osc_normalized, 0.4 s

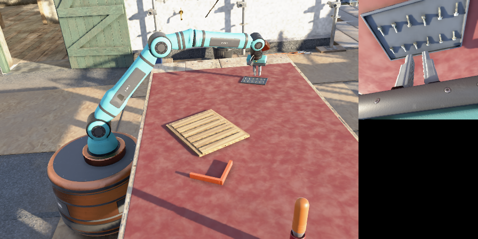R 1030 229 40, 11 24 -96, -92 39 -1, 16. Base. Camera 611 -1668 832, -4 87 -49, 100 0 -8

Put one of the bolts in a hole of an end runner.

[-0.015, -0.043, -0.044, 0.427, -0.184, 0.012, 0.80, 0.000, 0.000, 0.000]
